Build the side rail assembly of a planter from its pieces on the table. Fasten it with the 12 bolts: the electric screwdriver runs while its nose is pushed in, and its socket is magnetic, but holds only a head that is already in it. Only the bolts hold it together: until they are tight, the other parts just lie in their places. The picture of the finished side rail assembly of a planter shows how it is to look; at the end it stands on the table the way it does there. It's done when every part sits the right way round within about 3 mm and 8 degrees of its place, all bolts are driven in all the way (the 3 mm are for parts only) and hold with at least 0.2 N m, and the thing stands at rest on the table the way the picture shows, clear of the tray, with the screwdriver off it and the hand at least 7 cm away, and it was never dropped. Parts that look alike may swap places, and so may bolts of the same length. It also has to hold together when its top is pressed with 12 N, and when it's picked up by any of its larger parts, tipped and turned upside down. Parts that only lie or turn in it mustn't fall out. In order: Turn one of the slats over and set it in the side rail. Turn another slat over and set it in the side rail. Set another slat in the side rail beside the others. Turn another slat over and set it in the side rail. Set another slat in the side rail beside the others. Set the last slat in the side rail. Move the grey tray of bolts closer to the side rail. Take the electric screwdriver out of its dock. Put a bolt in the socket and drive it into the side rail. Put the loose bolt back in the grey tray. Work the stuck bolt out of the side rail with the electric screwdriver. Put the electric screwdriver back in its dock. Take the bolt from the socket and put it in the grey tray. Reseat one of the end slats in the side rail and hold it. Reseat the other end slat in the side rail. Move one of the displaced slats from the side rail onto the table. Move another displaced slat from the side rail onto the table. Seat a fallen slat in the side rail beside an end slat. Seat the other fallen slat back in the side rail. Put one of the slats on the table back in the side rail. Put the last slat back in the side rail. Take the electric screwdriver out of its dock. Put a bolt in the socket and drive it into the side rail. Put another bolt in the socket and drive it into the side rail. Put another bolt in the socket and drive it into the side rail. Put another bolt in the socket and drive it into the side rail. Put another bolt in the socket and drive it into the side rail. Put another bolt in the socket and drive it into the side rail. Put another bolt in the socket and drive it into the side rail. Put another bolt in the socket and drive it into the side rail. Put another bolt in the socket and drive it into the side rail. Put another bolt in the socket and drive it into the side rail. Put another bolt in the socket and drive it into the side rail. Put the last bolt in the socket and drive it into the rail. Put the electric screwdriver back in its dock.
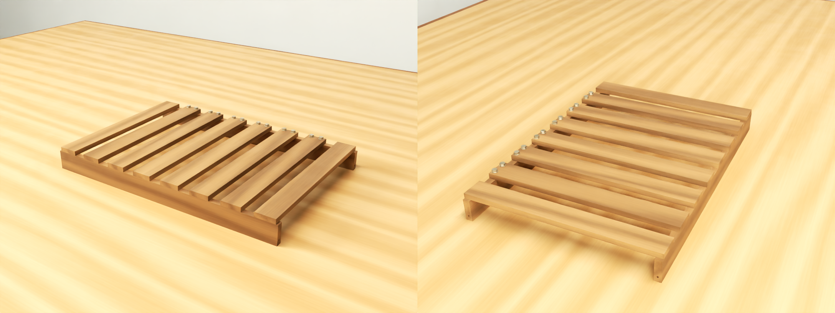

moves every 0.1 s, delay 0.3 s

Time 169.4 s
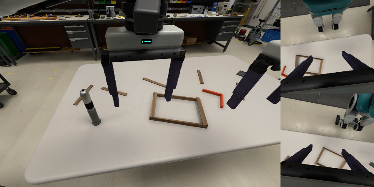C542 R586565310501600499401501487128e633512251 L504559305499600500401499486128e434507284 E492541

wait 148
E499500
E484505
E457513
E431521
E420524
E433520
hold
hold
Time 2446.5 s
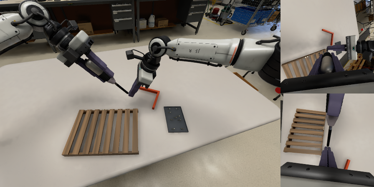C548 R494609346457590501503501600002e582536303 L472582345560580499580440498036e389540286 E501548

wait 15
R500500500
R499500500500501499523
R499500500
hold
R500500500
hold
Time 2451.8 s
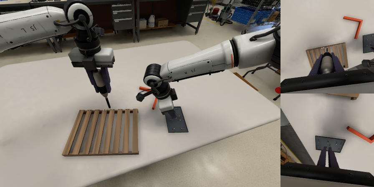C548 R546623326543590499502500600010e576525303 L466592335501600496600498497036e404530296 E501548

hold
hold
hold
hold
hold
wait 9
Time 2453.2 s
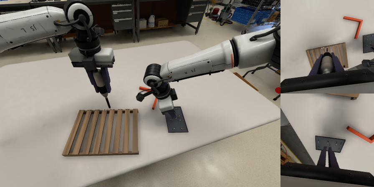C548 R546623326543590499502500600010e576525303 L466592335501600496600498497036e404530296 E501548

hold
hold
hold
hold
hold
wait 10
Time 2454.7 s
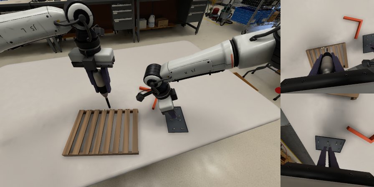C548 R546623326543590499502500600010e576525303 L466592335501600496600498497036e404530296 E501548

hold
hold
hold
hold
hold
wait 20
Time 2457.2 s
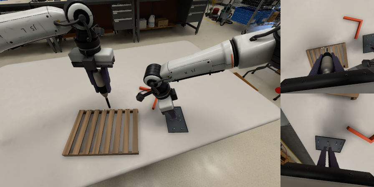C548 R546623326543590499502500600010e576525303 L466592335501600496600498497036e404530296 E501548

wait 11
R501502500 L500500500
R502507500 L500502501
R504514500 L500504501
R506520500e499508502 L500505502
R506520500 L499506502
R503516500 L500506502
R501511500 L500505501
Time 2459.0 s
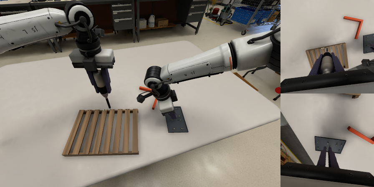C548 R547625326543590499502500600010e576527303 L466593336501600496600498497036e404530297 E501548

R500506500 L500502500
hold
hold
hold
R500502500500500500491
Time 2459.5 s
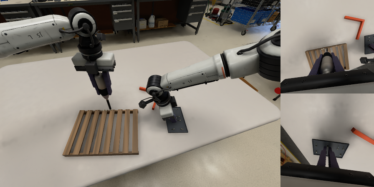C548 R549634326543590499502500600009e575531304 L466596337501600496600499497036e404532297 E501548

hold
hold
hold
hold
hold
hold
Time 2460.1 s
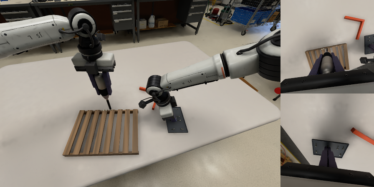C548 R549634326543590499502500600002e575531304 L466596337501600496600498497036e404532297 E501548

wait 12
L500500500
L500497500
L500496500
L500496501
L500499501
L501503500
L500504500
hold
hold
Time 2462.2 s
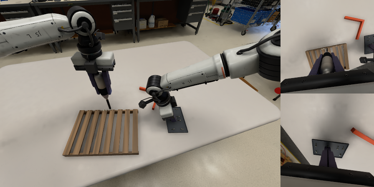C548 R549634326543590499502500600002e575531304 L466596337501600496600498497036e404532297 E501548

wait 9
L500501500
L500498500
L500496500
L501495501
hold
L501501501
L501505500
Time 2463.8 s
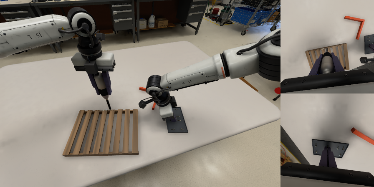C548 R549634326543590499502500600002e575531304 L466596336501600496600499497036e404532297 E501548

hold
L500501500
hold
hold
hold
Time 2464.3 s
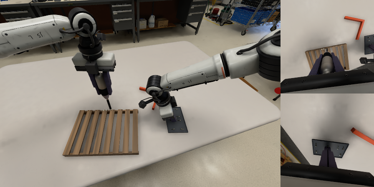C548 R549634326543590499502500600002e575531304 L466596337501600496600499497036e404532297 E501548

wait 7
L500500500
L500498500
L500496500
hold
L501498500
L501502500
L500504500
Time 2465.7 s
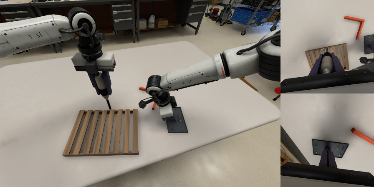C548 R549634326543590499502500600002e575531304 L466596336501600496600498497036e404532297 E501548

hold
hold
hold
hold
hold
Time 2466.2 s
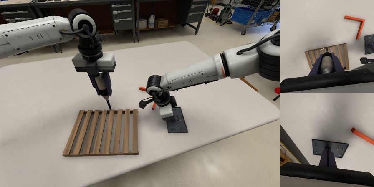C548 R549634326543590499502500600002e575531304 L466597336501600496600498497036e404532297 E501548

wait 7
L500500500
L500502499
L500502499
L500502500
hold
L500501500
hold
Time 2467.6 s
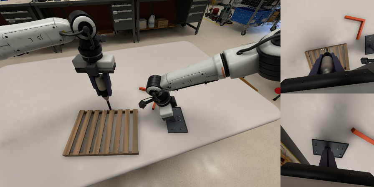C548 R549634326543590499502500600002e575531304 L466598336501600497600498497036e404533297 E501548

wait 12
L500500500
L500498500
L501497500
L501496500
L501498500
L501502500
L500503500
L500501500
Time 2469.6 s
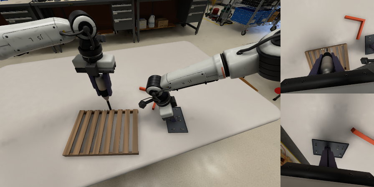C548 R549634326543590499502500600002e575531304 L466598336501600496600499497036e404533297 E501548

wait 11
L500499500
L500497500
hold
L501497500499500500500
L501499500
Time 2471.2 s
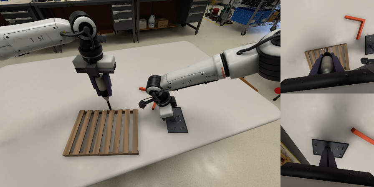C548 R549634326543590499502500600002e575531304 L466598336501600497600499497036e404533297 E501548

L501501500
L500502500
hold
hold
hold
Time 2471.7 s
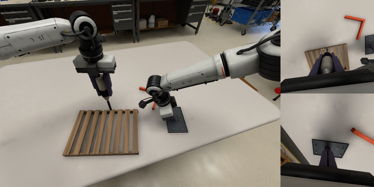C548 R549634326543590499502500600002e575531304 L466598336501600496600499497036e404533297 E501548

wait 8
L500500500
L500498500
L500496500
hold
hold
L501501500
L501503500
hold
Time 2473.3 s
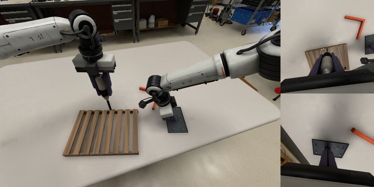C548 R549634326543590499502500600002e575531304 L466597336501600496600499497036e404533297 E501548

L500501500
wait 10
L500500500
L500498500
L500497499
hold
L501498500
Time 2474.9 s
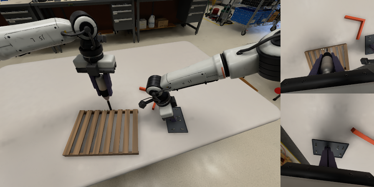C548 R549634326543590499502500600002e575531304 L466598337501600496600499497036e404533297 E501548

L501501500
L501502500
L500501500
hold
hold
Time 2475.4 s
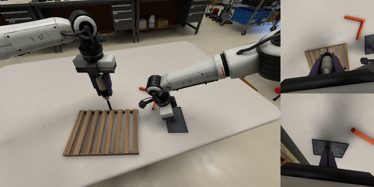C548 R549634326543590499502500600002e575531304 L466598336501600496600499497036e404533297 E501548

hold
hold
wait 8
R500498499500500501500 L500502500
R499493499 L500503500
R493487497500500505500 L500504499
